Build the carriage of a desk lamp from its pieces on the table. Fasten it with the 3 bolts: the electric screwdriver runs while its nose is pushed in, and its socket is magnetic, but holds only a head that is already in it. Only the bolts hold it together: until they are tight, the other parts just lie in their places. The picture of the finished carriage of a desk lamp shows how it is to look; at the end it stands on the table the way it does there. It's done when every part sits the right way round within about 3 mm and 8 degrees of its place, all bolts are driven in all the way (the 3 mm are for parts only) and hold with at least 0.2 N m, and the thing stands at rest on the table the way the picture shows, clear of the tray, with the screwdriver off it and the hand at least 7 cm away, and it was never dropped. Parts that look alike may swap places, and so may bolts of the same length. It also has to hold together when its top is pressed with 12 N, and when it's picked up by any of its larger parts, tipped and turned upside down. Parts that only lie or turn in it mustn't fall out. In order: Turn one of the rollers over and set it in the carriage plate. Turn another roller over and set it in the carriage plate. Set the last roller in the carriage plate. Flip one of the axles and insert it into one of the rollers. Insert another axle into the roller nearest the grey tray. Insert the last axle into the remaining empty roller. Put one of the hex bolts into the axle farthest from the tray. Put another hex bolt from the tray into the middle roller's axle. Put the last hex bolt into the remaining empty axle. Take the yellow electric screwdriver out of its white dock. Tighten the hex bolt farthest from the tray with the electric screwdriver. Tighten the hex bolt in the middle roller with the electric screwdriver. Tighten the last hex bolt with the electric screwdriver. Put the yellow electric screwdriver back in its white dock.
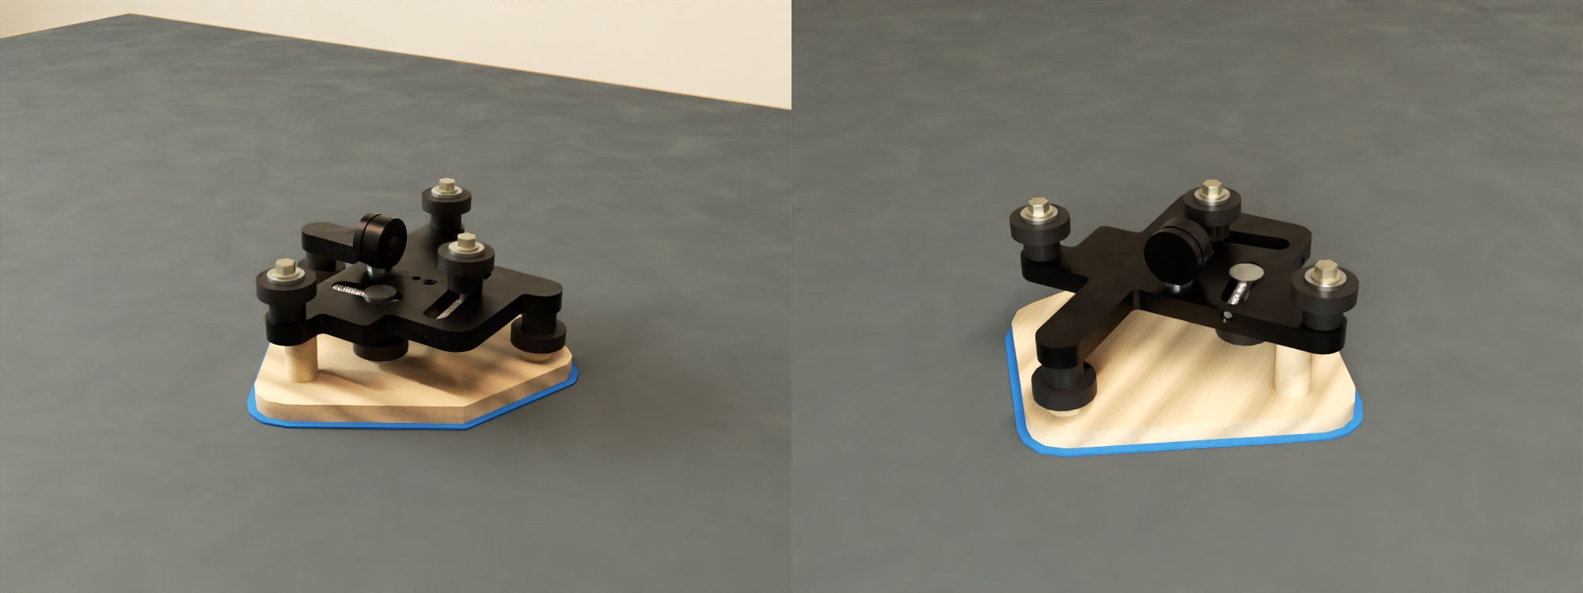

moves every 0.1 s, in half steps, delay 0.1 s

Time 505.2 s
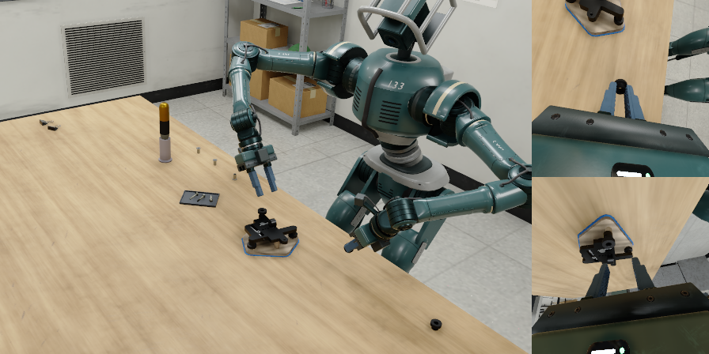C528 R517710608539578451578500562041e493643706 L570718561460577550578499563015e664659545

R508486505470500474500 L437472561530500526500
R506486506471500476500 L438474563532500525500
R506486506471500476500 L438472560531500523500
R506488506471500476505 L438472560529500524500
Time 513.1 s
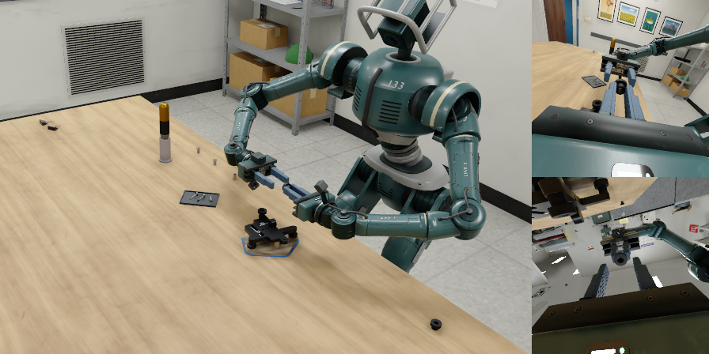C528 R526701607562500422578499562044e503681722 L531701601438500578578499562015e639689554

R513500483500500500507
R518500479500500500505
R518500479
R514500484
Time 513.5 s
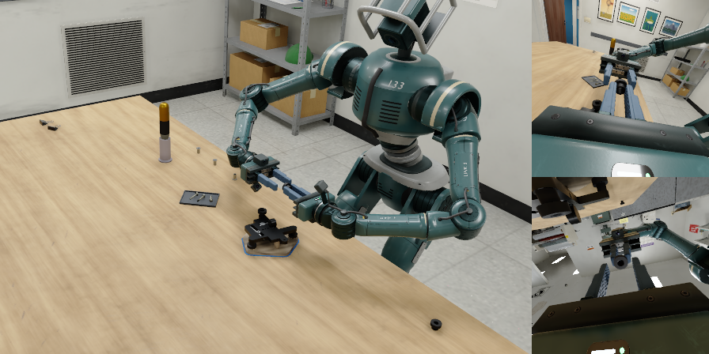C528 R528701604562500422578499562041e503682719 L531701601438500578578499562015e639689554

R510500489
R506500494
hold
hold
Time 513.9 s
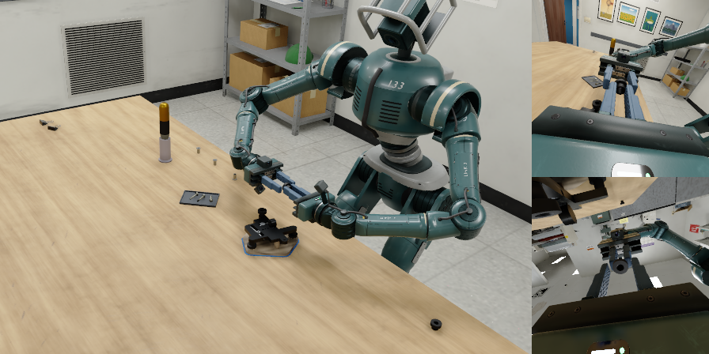C528 R530701602562500422578499562039e503683717 L531701601438500578578499562015e639689554

R500500500500500500480
hold
hold
hold
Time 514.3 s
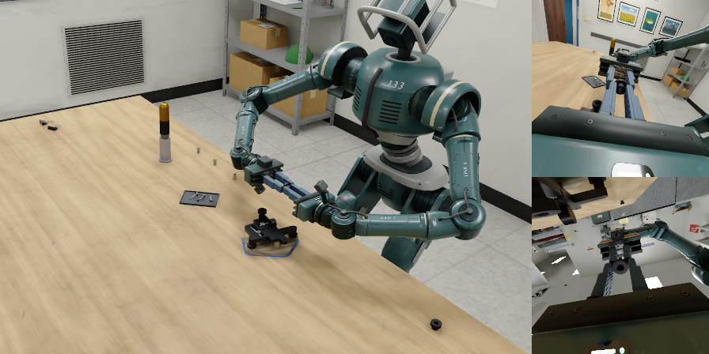C528 R531701602562500422578499562026e503683717 L531701601438500578578499562015e639689554

hold
R500500500500500500493
R500500500500500500504
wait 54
L500500500500500500518
hold
hold
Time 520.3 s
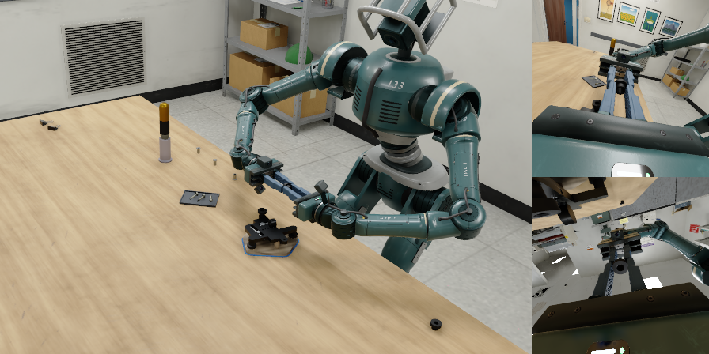C528 R531701602562500422578499562025e503683717 L531701601438500578578499562021e639689554

hold
hold
hold
R498500501 L503500498
R497500502 L506500494496500498500
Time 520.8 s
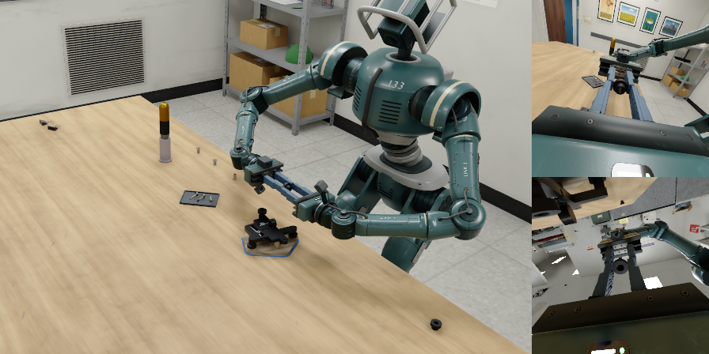C528 R531701602562500422578499562025e503683717 L531701601438500578578499562033e639689554

R495500503 L512500485491500494500
R493502504503498501500 L522502475485500488500
R490504504506498506500 L535506462480500484504
R488506500512496511500 L548510449477500482500e541436467
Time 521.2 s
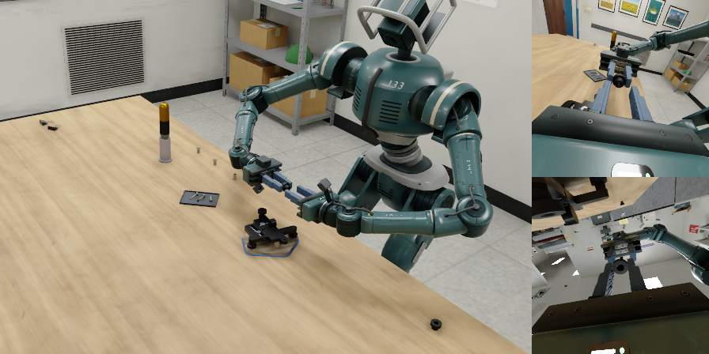C528 R529701602563502422578499563025e503682717 L534701597438510578578499562033e641685551

R488506496517494515500 L559514440473500479500
R486510490524494520500e472444475 L568518431472500478500
R487512487527492524500 L571522429473500476500
R488512484528492525500 L574522426473500476500
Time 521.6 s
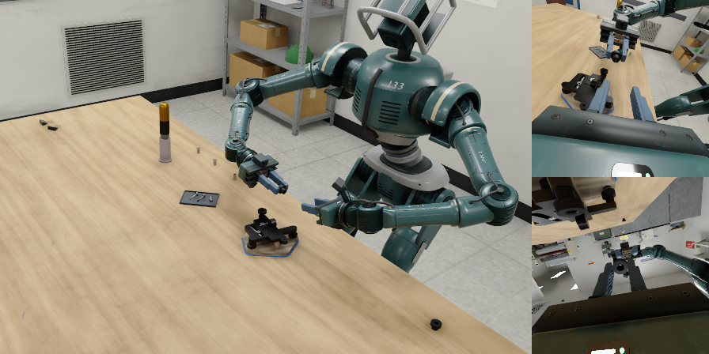C528 R527703601565520426575499566025e499675715 L547704584441534573578500563037e651672545

R487514482528492525500 L571520425472500478500
R485514483526492526500 L571520425472502478500
R486514485526492526500 L572522427475502478505
R485514483527492528500 L572522427473500476500
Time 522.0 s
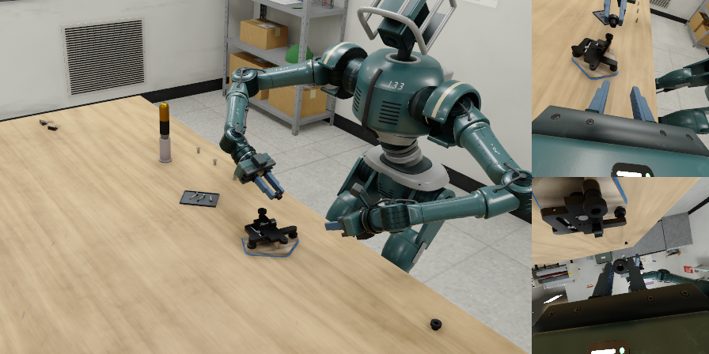C528 R524706598563545437571500570025e495663706 L562709568449557564578499563037e662663544

R487512482527492528500 L572522427472500478500
R485514483525492529500 L571522425472500478500
R486514485524492527500e508446441 L572524427473500476500
R488514484522492528500 L572522427473500476500
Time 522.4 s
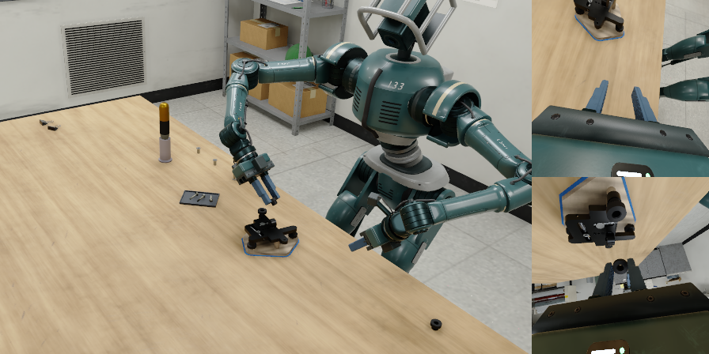C528 R521709595555568451567500574025e494652695 L577713552459576551577500563042e669657546

R488514484524492530500 L573520424472500478500
R486516485524492530500 L573522424472500478500
R485512483524492530500 L574522426473500476504
R485512483522492528500 L572522427473500476500
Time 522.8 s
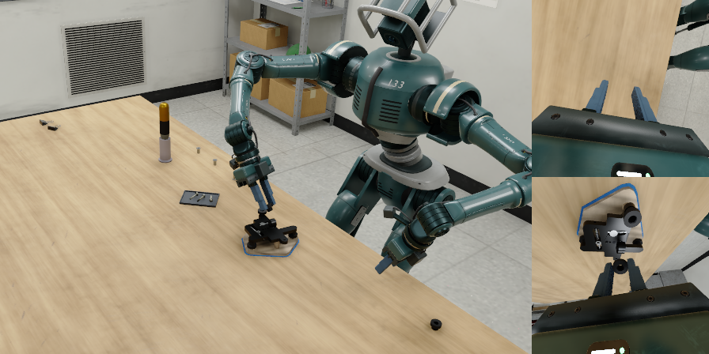C528 R517712591541585467562500578025e497642682 L592717536473590534577500563044e674653547

R487512482521492529500 L571522425472500478500
R488514484522492531500 L571520425472502478500
R488514484522492531500 L570522428475500478500
R486514485519492531500 L565524434476500480500
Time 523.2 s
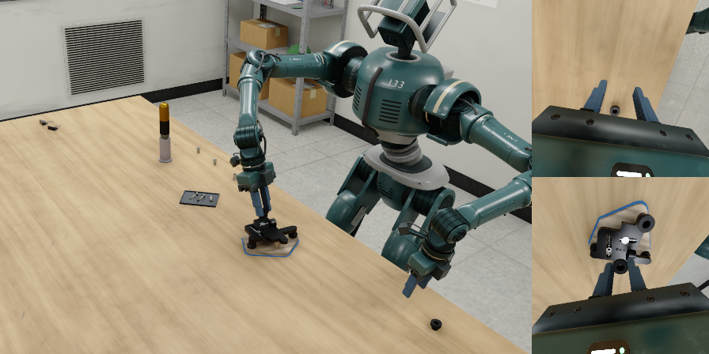C528 R515715588523596484557500582025e504637669 L607722520488598515577500563046e677652549

R486514485518492529500 L557526443479500482500
R489518486516494525500 L544528458484500486500
R494520490513496520500 L530526472489500490500
R496522493507496515500 L512520485492500495500
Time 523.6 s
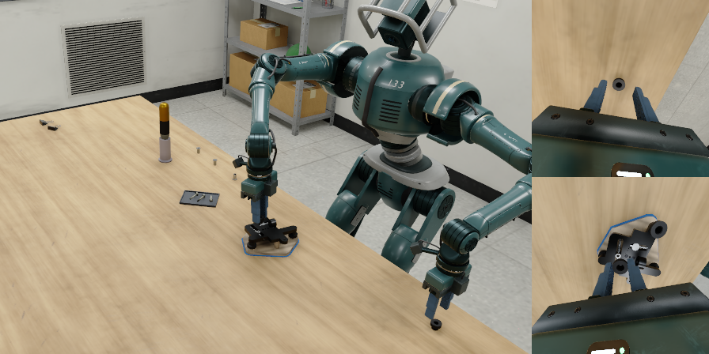C528 R512718585504600497553500585025e512636657 L618727510499600502577499564046e678652549

R498518497 L502512496
R497514499501498502500
R500510500 L500502500
hold
